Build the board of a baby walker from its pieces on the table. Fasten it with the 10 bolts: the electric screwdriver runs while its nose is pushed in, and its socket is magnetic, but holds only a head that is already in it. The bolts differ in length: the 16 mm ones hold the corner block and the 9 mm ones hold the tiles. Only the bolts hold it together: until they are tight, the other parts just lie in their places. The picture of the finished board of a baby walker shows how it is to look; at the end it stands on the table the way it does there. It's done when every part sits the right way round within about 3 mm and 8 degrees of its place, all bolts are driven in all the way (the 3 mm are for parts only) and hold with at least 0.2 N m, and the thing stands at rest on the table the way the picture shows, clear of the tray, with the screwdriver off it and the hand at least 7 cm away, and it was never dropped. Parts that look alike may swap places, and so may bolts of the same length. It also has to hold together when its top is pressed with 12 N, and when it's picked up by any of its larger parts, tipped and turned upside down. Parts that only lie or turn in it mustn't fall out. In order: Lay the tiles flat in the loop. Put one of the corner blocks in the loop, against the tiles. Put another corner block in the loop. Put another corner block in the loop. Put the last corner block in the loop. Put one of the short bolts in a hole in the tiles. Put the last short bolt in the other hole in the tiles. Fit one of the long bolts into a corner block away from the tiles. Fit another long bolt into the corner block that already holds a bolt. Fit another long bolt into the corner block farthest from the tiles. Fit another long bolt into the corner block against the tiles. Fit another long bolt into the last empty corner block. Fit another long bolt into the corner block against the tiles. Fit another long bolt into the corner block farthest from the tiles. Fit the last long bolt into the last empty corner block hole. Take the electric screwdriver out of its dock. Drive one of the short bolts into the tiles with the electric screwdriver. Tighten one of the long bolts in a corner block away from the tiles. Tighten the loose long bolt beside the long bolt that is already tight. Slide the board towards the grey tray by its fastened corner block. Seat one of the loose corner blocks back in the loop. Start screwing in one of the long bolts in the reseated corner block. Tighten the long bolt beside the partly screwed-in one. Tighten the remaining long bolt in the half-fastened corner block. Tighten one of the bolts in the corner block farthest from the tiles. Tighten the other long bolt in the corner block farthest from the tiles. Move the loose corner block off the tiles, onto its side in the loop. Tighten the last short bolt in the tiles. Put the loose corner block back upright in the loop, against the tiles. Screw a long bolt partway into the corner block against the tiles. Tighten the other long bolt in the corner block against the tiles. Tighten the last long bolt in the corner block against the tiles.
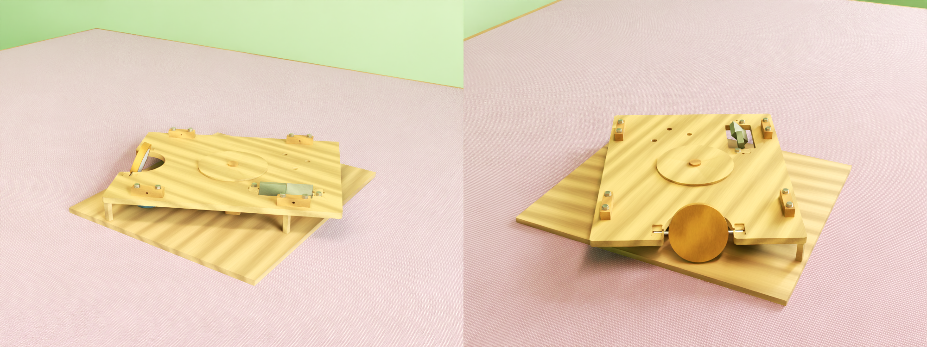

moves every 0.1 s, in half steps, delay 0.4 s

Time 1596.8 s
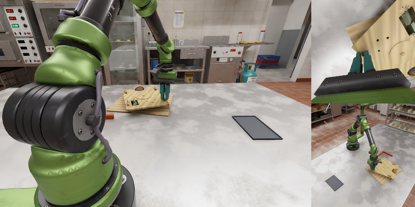C526 R505571402500600500405500532011e478473342

hold
hold
hold
hold
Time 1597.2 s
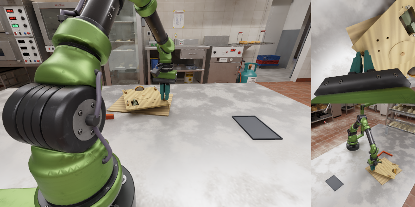C526 R505571402500600500405499532011e478473342

R500500500500496500500
R501498499500490500500
R500498497500480500500
R499500499500470500500
